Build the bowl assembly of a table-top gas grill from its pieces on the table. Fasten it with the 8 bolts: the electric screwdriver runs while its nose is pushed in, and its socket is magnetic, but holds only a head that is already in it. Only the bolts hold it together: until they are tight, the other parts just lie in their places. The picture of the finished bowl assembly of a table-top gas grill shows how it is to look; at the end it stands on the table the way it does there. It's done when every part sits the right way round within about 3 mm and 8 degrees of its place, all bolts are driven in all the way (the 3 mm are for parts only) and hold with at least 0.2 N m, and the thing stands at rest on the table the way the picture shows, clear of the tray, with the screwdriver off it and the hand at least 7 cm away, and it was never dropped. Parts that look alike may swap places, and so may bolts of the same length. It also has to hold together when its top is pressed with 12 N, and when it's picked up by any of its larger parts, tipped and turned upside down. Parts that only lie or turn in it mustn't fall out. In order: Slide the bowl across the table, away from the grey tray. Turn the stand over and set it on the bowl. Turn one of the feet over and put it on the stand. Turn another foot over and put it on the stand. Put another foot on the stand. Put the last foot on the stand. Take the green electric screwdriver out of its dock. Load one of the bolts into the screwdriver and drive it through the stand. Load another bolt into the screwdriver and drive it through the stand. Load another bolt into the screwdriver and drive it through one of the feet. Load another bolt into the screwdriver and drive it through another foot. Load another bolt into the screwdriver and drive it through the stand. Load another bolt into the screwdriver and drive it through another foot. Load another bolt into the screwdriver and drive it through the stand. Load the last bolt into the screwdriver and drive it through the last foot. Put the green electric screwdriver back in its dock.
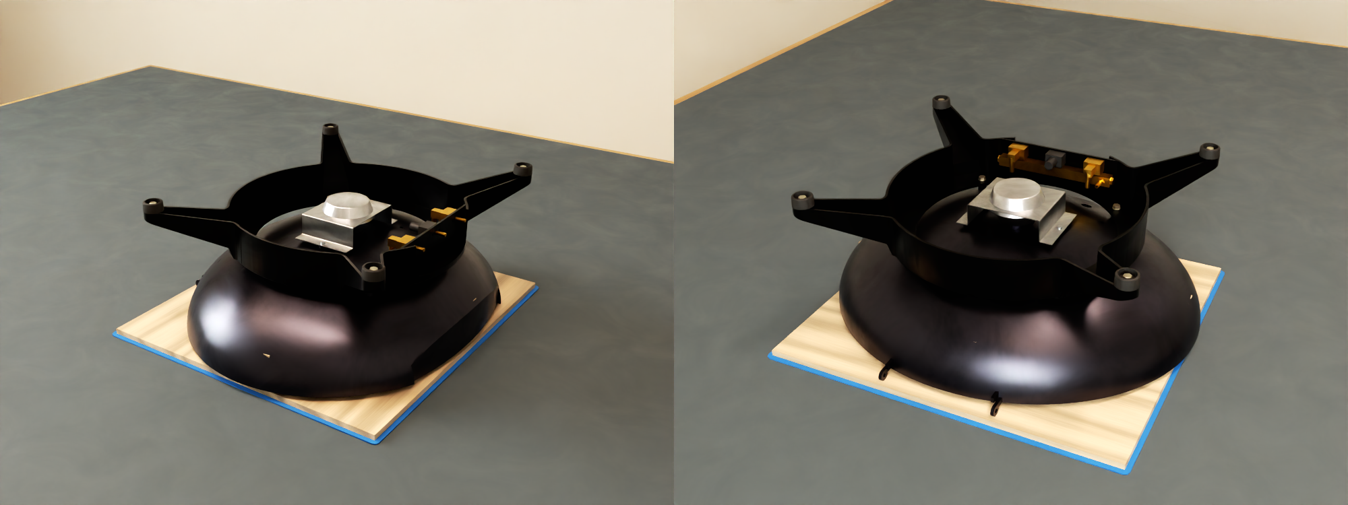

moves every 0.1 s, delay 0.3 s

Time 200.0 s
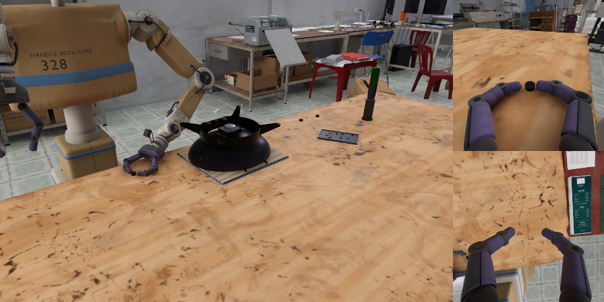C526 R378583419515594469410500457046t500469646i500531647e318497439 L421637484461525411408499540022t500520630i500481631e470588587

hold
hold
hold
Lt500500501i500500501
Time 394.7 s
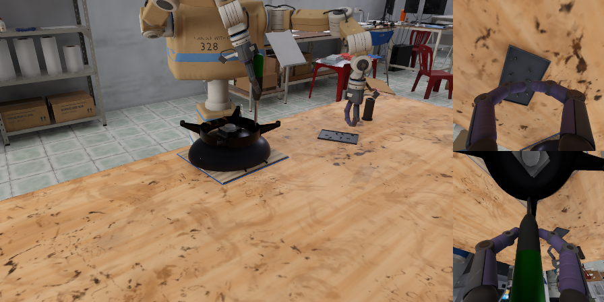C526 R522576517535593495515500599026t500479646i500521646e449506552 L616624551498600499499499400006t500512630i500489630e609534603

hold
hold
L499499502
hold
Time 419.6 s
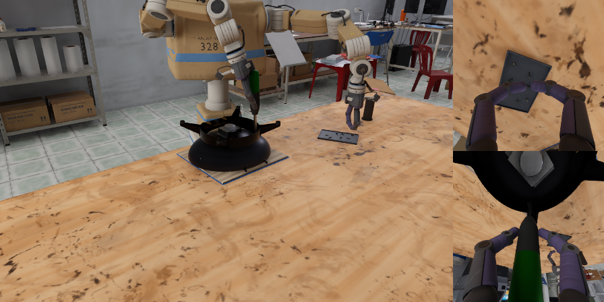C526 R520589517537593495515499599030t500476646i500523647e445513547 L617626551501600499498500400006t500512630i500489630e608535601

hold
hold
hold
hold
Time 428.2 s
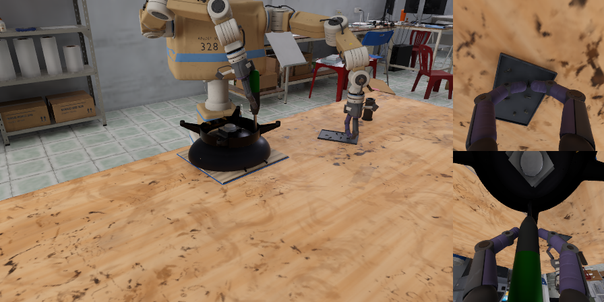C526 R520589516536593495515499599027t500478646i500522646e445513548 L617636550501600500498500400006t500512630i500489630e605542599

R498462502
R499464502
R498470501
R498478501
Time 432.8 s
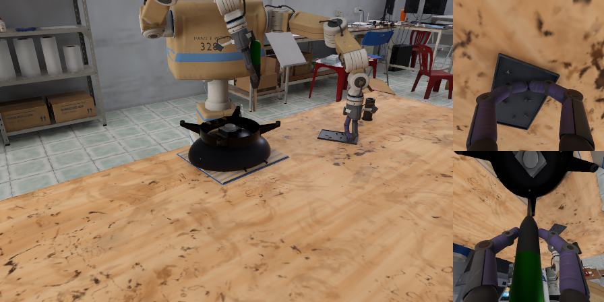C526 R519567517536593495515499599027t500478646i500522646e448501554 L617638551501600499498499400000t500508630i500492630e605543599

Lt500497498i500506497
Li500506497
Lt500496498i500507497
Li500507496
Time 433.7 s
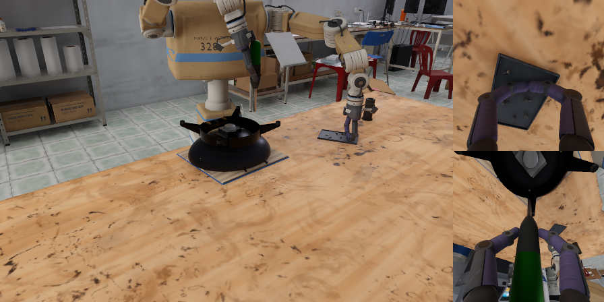C526 R519567517536593495515499599027t500478646i500522646e448501554 L617638551501600500498500400000t500507630i500493630e605543599

hold
hold
Li500511493
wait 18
R498497504
R498496507501499499500 L498498501
R499495513501496499500 L498495501
R500493520502493498500 L498492502
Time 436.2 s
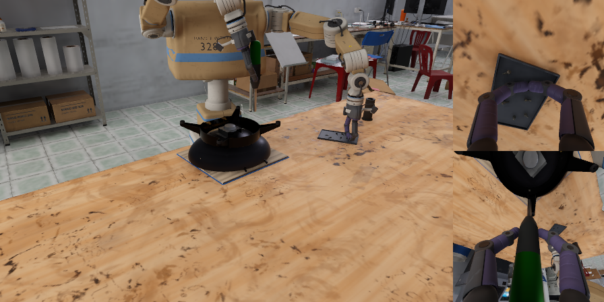C526 R519567517536593495515499599027t500478646i500522646e448501554 L617638551501600499498500400000t500507630i500493630e605543599

R501491528503491497500 L495487502499500501500
R501488535503490496500 L488482502497498503500
R501488537503489496500 L478480502495495507500
R500489535503489496500 L468480502492492511500
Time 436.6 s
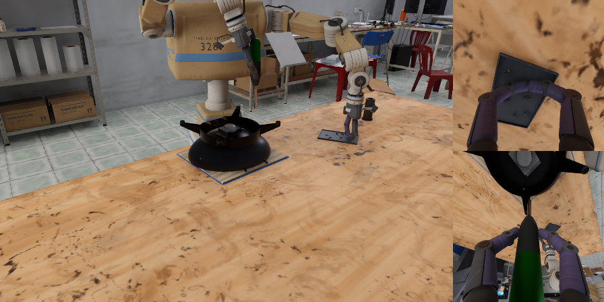C526 R520565522538593500509497600027t500478646i500522646e446501554 L616636551501600500498500400000t500507630i500494630e605542599

R500492528503491497500e493497500 L459480500489491515500
R500495519502494498500 L452482499487489518500
R499496511502497499500 L449484498487488520500
L449485498488488522500
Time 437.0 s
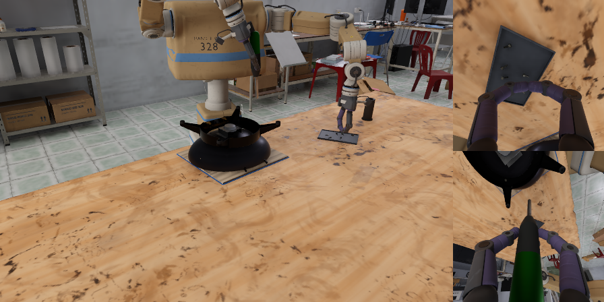C526 R521561536542590509494493600027t500478646i500522646e439499552 L607629550490599490506491401000t500507630i500494630e612538606

L448484498488489523500
L448484499489490523500
L447485499489490524500
L448487499490490525500
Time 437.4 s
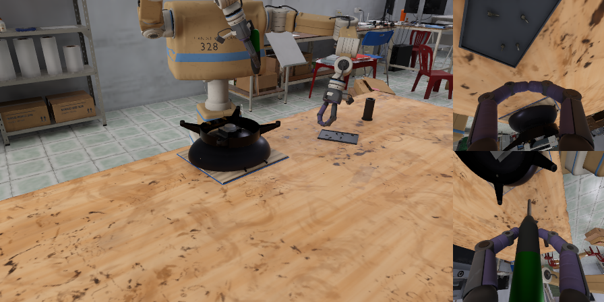C526 R522560540543590512490491599027t500478646i500522646e438498552 L586623549468590470526479406000t500506630i500494630e621542619

L449488499490491525500e501521515
L448488498491492525500i500511493
L448487497491493526500
L447488497492493526500
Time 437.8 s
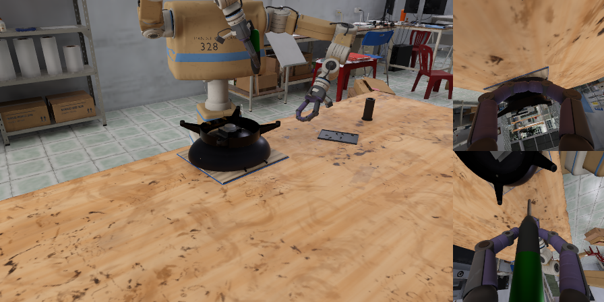C526 R522560540543590512490491599027t500478646i500522646e438498552 L565617548447571453546478414000t500506630i500494630e624549629

L449487498492494525500
L449486498493495525500
L457485497494497521500
L467485498495498516500
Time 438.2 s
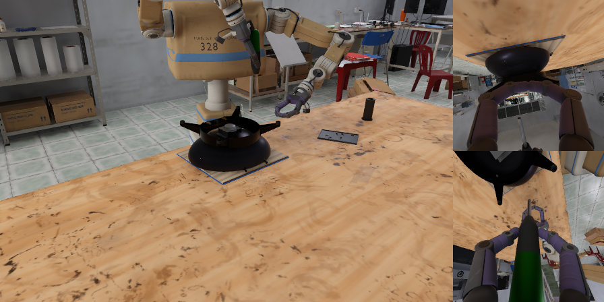C526 R522560540543590512490491599027t500478646i500522646e438498552 L544611546432544441561488421000t500506630i500494630e622559631

L479485498496498510500
L488486499498499506500
L495490500
L498495500
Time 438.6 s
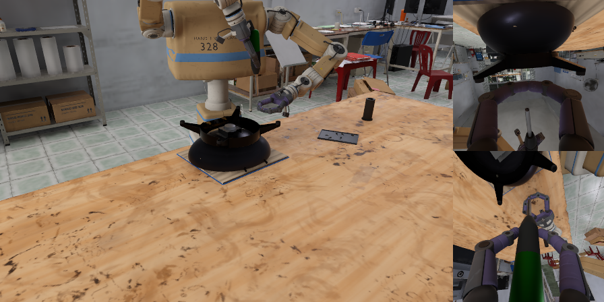C526 R522561540543590512490491599027t500478646i500522646e438498552 L528605545426520436566499425000t500506630i500494630e616571630

hold
hold
hold
hold
hold
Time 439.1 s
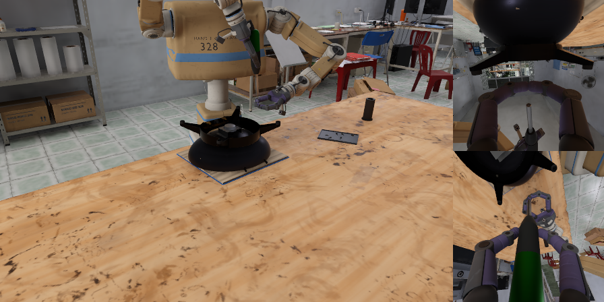C526 R522560540543590512490491599027t500478646i500522646e438498552 L527602545426517435566501425000t500506630i500494630e615573630

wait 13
R500502502
R502507503
R503511504
R504513504
R502512504
R501509504
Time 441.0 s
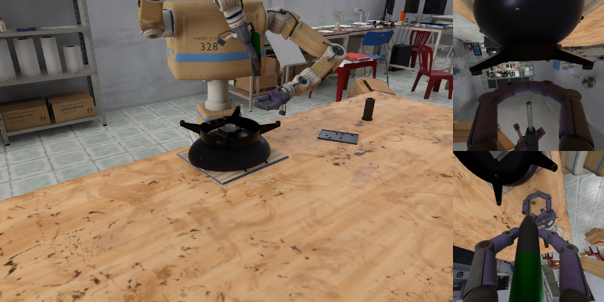C526 R523563541543590512490491599027t500478646i500522646e439499552 L527602545426517435566501425000t500506630i500494630e615573630

R499506503
R499505502 L499497501
R498504501
R498502501
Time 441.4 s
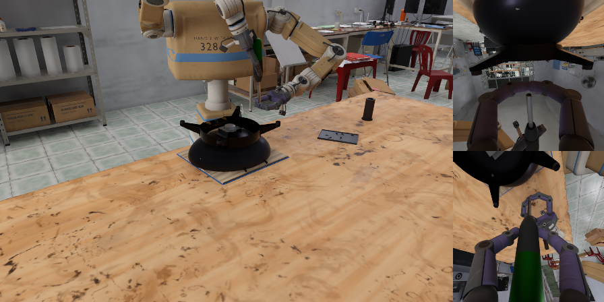C526 R524568542543590512490491599027t500478646i500522646e440502551 L527602545426517435566501425000t500506630i500494630e615573630

R499502501
R499502501 L498498501
R499502501
hold
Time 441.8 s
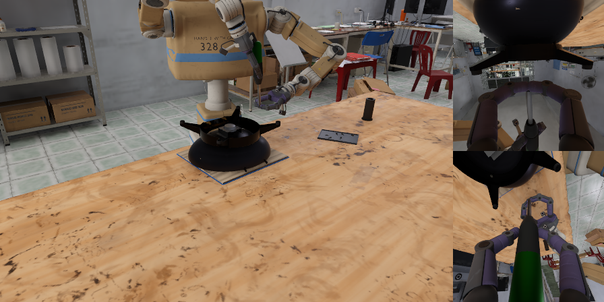C526 R524570542543589512490491599027t500478646i500522646e440504550 L527602545426518435566501425000t500506630i500494630e615572630

hold
hold
hold
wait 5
R499498501
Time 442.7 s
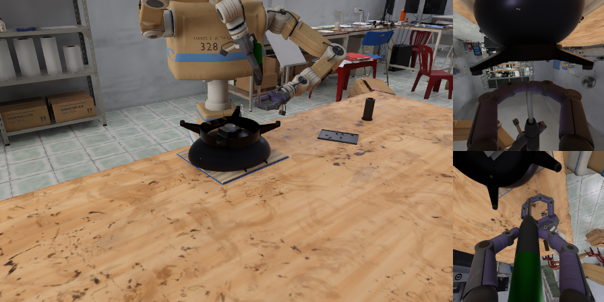C526 R524571542543590512490491599027t500478646i500521646e440504550 L527602545426517435566501425000t500507630i500494630e615573630

R498498501500505500500
R498498502501513501500
R498499502502519502500
R499499502502520502500
R499499502502520502500
R499498502502520502500
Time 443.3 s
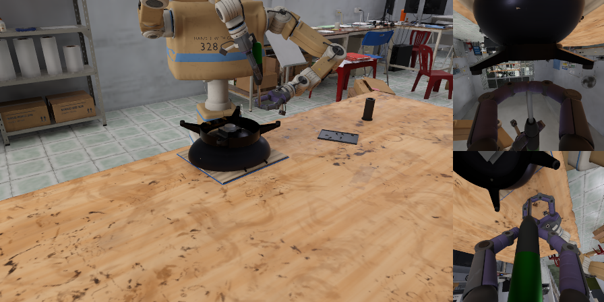C526 R524571542543590508502490599027t500478646i500521646e439504549 L527602545426517435566501425000t500507630i500494630e615573630

R500498502502520502500
R500498502502520502500
R499498503502520502500
R498498504502520502500
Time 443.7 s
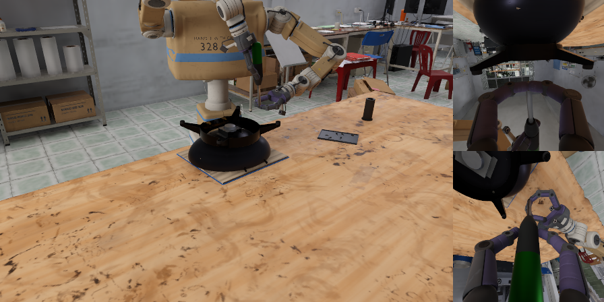C526 R524571542541591499530488595027t500478646i500521646e440504550 L527602545426517435566501425000t500507630i500494630e615573630

R498498503502520502500 Lt500493495
R498498502502520502500
R498499501502520502500e513494508
R498499500502520502500e513490512
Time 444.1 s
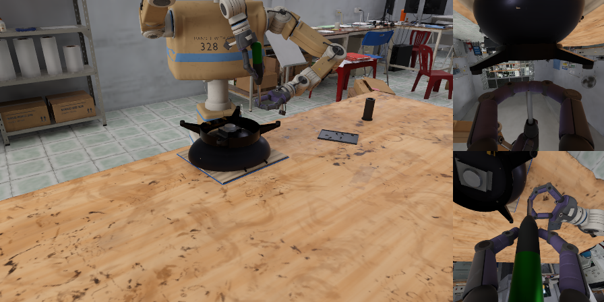C526 R524570542537592490556486582027t500478646i500521646e444503551 L527602545426517435566501425000t500507630i500494630e615573630

R499498500501520502500 L499499500e500498496
R500498501502520502500e517493513 L499498501
R501498501501514501500 L499498501
R499500502500506501500e507495507
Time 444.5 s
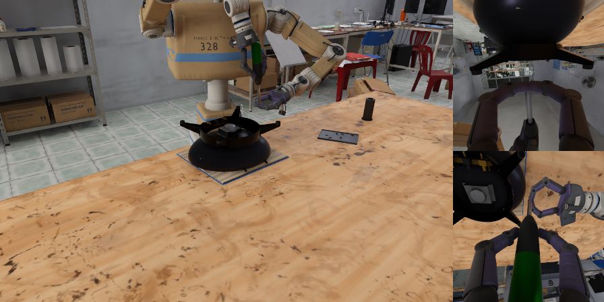C526 R524571542530594483577486562027t500478646i500521646e448501555 L527602545426517435566501425000t500507630i500494630e615572630

hold
R498499502500500500500
hold
Li500510494
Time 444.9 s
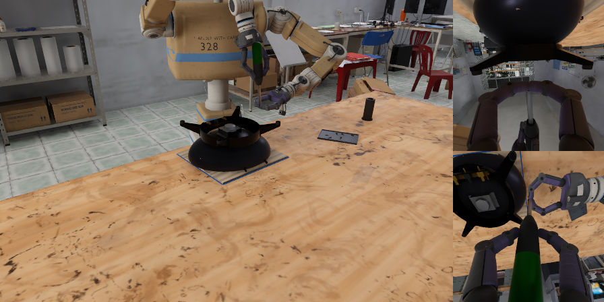C526 R524571542525595480586487549027t500478646i500521646e453498558 L527602545426517435566501425000t500507630i500494630e615572629

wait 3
R498497501
hold
R498496500
hold
hold
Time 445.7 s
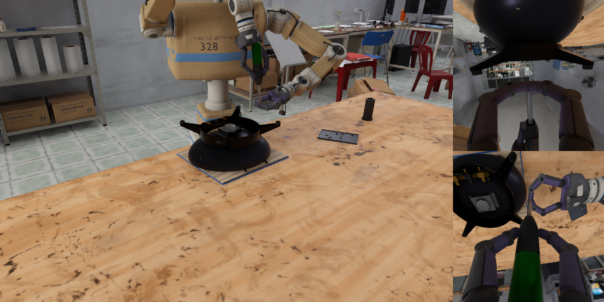C526 R524570542526595480586487549027t500478646i500521646e453497559 L527602545426517435566501425000t500507630i500494630e615572629

R498497501
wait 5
Lt500493494
hold
hold
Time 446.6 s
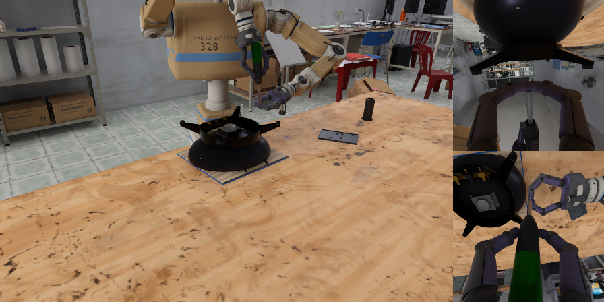C526 R524570542526595480586487549027t500478646i500521646e452497559 L527602545426517435566501425000t500507630i500494630e615572629

hold
hold
hold
hold
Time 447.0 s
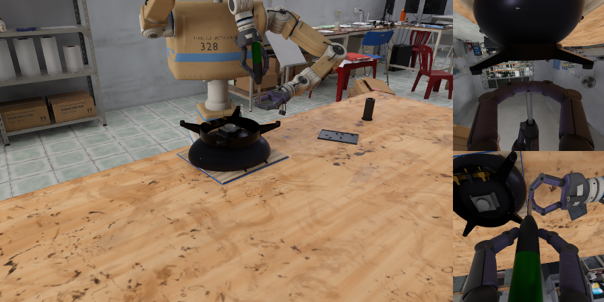C526 R524570542526595480586487549027t500478646i500521646e452497559 L527602545426517435566501425000t500507630i500494630e615572629

R499499501
R499501502500499500500
R499501502499492499500
R498500502498485498500
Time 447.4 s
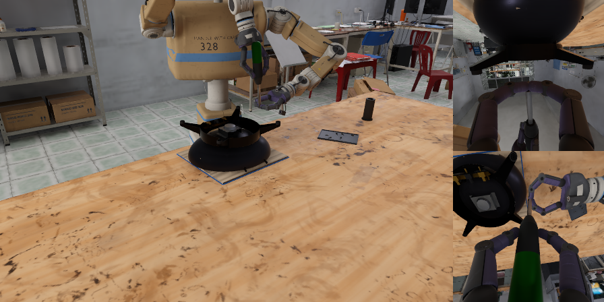C526 R524570542526595480586487549027t500478646i500521646e452497559 L527602545426517435566501425000t500507630i500494630e615572629

R497499501498481498500
R497499500498479498500
R497499499498479498500
R498499499498480498500e488502494
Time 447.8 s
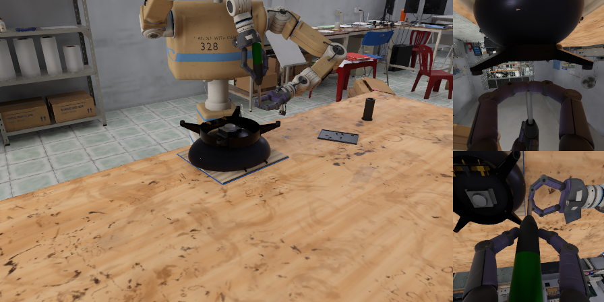C526 R525571542530594482579487560027t500478646i500521646e450498557 L527602545426518435566501425000t500507630i500494630e615572629

R499499499498480498500
R499499500498480498500
R499498501498480498500
R499498501498480498500
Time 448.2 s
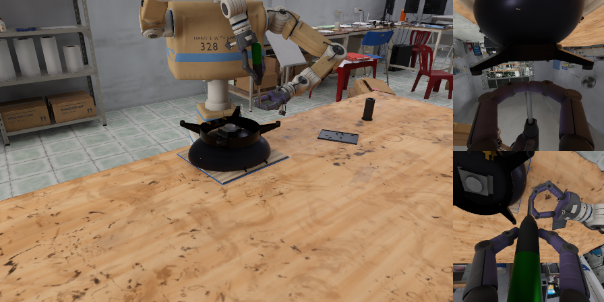C526 R524571542536592489557487581027t500478646i500521646e445499554 L527602545426517435566501425000t500507630i500494630e615572629

R499498502498480498500
R498499502499481498500
R497499501498480498500 Lt500493495
R496499500498480497500
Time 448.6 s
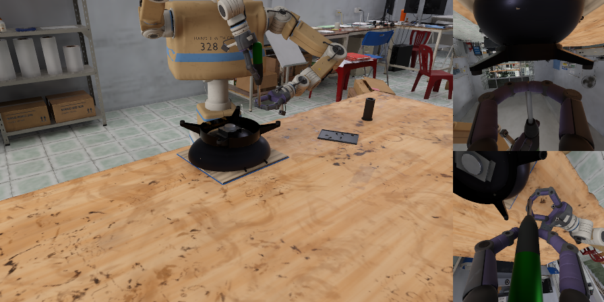C526 R525571542540591496535488593027t500478646i500521646e441499553 L527602545426517435566501425000t500507630i500494630e615572629

R497499499498480497500
R498500498498482498500e502501500
R500500499499488499500
R500500501
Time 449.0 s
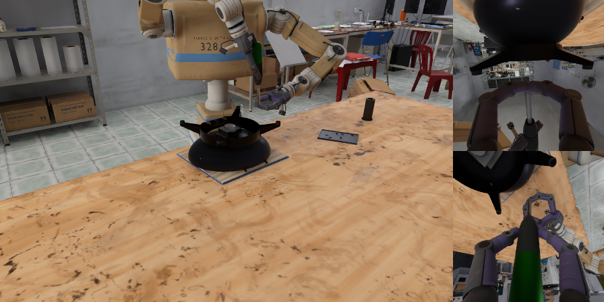C526 R524571542543590507504490599027t500478646i500521646e439501551 L527602545426517435566501425000t500507630i500494630e615572629

hold
hold
hold
hold
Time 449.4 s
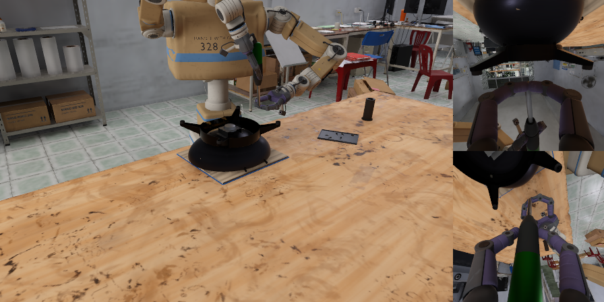C526 R524571542543590513489491599027t500478646i500521646e439501551 L527602545426517435566501425000t500507630i500494630e615572629

hold
hold
R499498501
R499497501
R499496501
R498496501
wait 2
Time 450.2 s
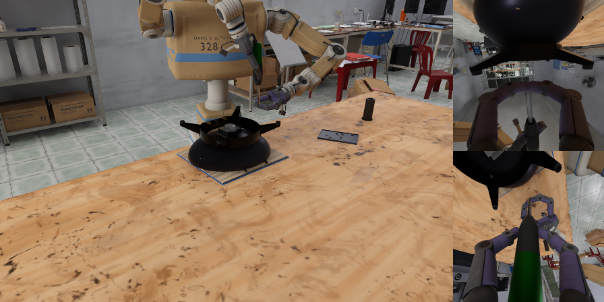C526 R524571542543590512490491599027t500478646i500521646e440501552 L527602545426517435566501425000t500507630i500494630e615572629

hold
hold
hold
hold
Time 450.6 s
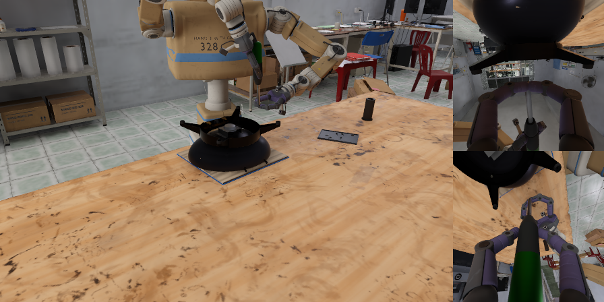C526 R524570542543590512490491599027t500478646i500521646e439500552 L527602545426517435566501425000t500507630i500494630e615572629

R498497501
R498496500
hold
hold
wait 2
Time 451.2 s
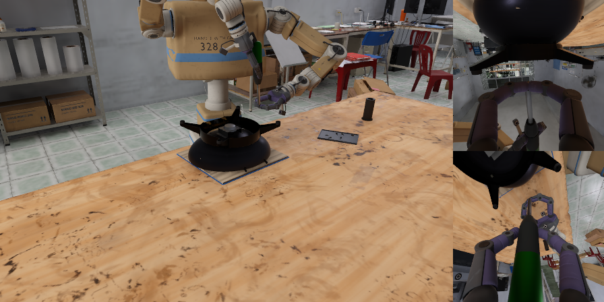C526 R524570542543590512490491599027t500478646i500521646e439500552 L527602545426517435566501425000t500507630i500494630e615572629

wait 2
R499499501
R499500502
R498501502500503500500
R498500503501510501500
R498499502501517502500
R498498502502520502500
R499498501502520502500
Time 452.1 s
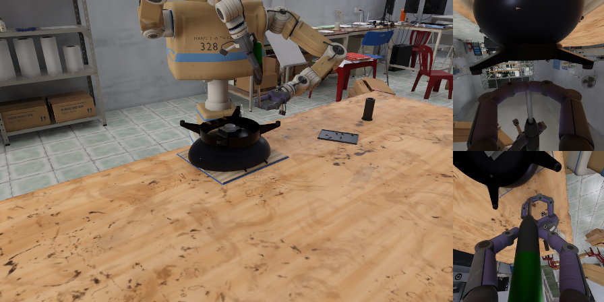C526 R524571542543590512491491599027t500478646i500521646e439501552 L527602545426517435566501425000t500507630i500494630e615572629

R499499501502520502500
R500499502502520502500
R499499502502520502500
R499498503502520502500e510496506
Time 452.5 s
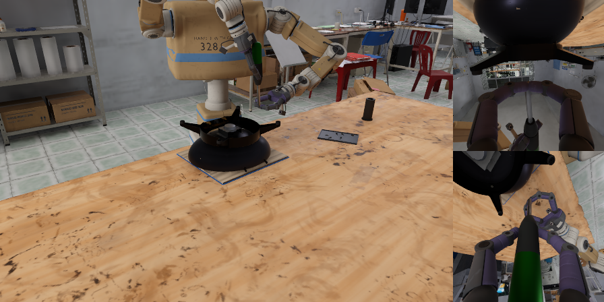C526 R524571542542591503517489598027t500478646i500521646e439500552 L527602545426517435566501425000t500507630i500494630e615572629

R499499503502520502500
R498499503502520502500
R498499502502520502500
R498499501502520502500
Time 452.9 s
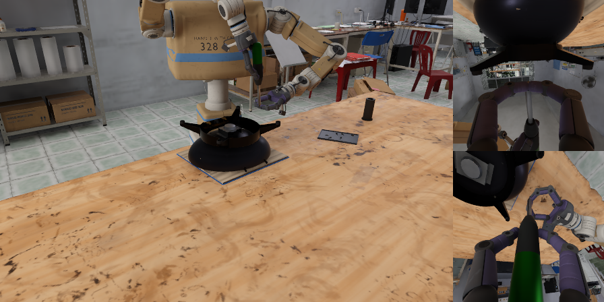C526 R524571542539592494544487589026t500478646i500521646e442499553 L527602545426517435566501425000t500507630i500494630e615572629

R498499501502520502500
R499498501502520502500
R500498501502519503500
R500499501501517502500
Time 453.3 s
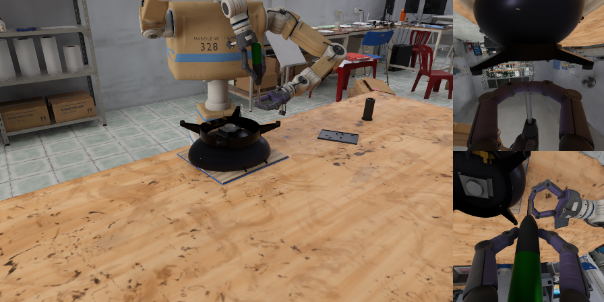C526 R524571542534593486568486572026t500478646i500521646e446498555 L527602545426517435566501425000t500507630i500494630e615572629

R500500502500510501500
hold
hold
hold
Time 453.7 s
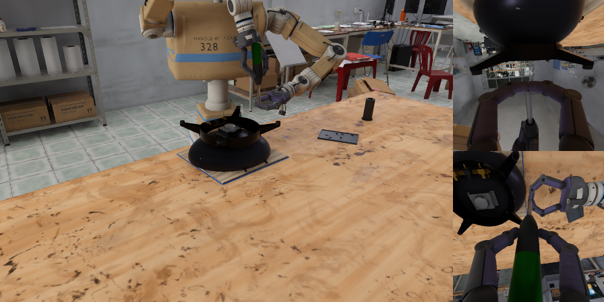C526 R524571542527594481583487554026t500478646i500521646e452498558 L527602545426517435566501425000t500507630i500494630e615572629

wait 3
R498499501
R498498500
R498497500
R498496500 Li500510495
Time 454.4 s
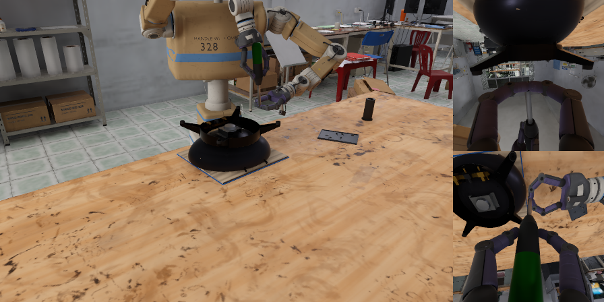C526 R525571542526594480586487549026t500478646i500521646e453498559 L527602545426517435566501425000t500507630i500494630e615572629

R498496501
hold
hold
hold
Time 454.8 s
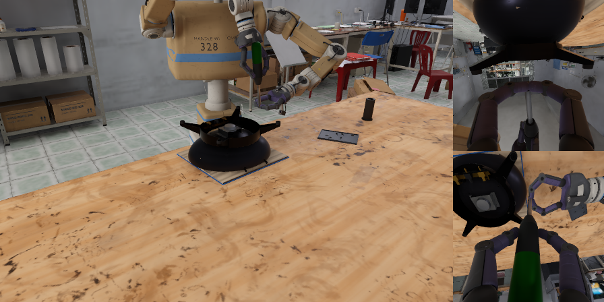C526 R524570542526595480586487549026t500478646i500521646e452498559 L527602545426517435566501425000t500507630i500494630e615572629

hold
hold
R498497501
hold
R499497501
R499497501
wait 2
